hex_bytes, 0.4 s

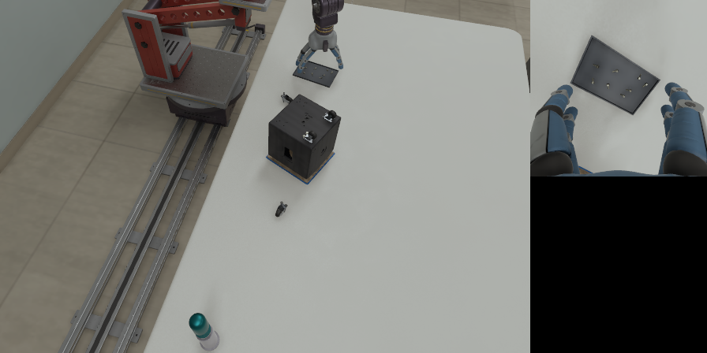R 195 941 1088, 2 100 5, 99 -3 11, 126, tips 19 -73 147, 18 74 147, -18 74 147, -18 -74 147. Base. Camera 1001, 0 84 54, 100 0 0

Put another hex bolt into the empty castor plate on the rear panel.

7D37EE7CD85977C6A1000800800800800800800800800800800800800800800800
